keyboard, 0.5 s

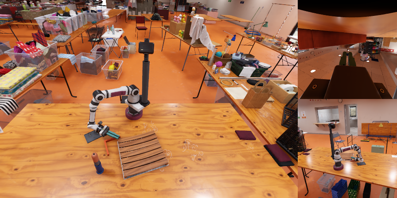R -204 915 660, 92 10 -37, 37 -7 92, 6. Camera 979, 3 62 78, 100 -5 0

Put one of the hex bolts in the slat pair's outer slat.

> a1 f3 x6
